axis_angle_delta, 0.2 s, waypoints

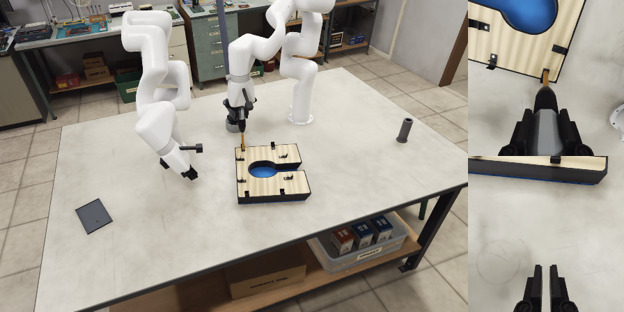R 365 -299 104, 8 44 -90, 98 -19 0, 8. L 236 -44 235, -1 0 -100, -1 -100 0, 29. Camera 1276 -384 923, -74 21 -64, 32 95 -6

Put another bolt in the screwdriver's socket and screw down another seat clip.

right position: 0.0 0.0 0.0; rotation: 0.94 -0.06 -0.34 0.1; gripper: 0.9
left position: 0.1 -0.1 -0.1; rotation: -0.77 0.18 0.62 0.6; gripper: 0.1
